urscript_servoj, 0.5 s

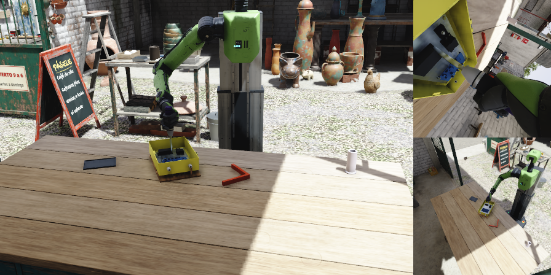R joints -25 48 107 -1 -48, 483 -368 953, 89 -42 -16, 39 91 -16, 0, tips 37 65 102, 19 36 72, 5 34 71, -9 30 67. Torso joints 776. Base. Camera 2258 -76 1590, -93 -5 -37, -4 100 -3
servoj([-0.4338, 0.8379, 1.8750, -0.0181, -0.8414])
rq_move(255)
set_thumb([0.037, 0.065, 0.102])
set_index([0.019, 0.036, 0.072])
set_middle([0.005, 0.034, 0.071])
set_ring([-0.009, 0.030, 0.067])
set_torso([0.776])
set_base([0.000, 0.000, 0.0000])

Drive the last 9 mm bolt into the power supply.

servoj([-0.4371, 0.8477, 1.8800, -0.0068, -0.8419])
set_thumb([0.034, 0.073, 0.097])
set_index([0.021, 0.042, 0.055])
set_middle([0.006, 0.042, 0.056])
set_ring([-0.009, 0.040, 0.051])
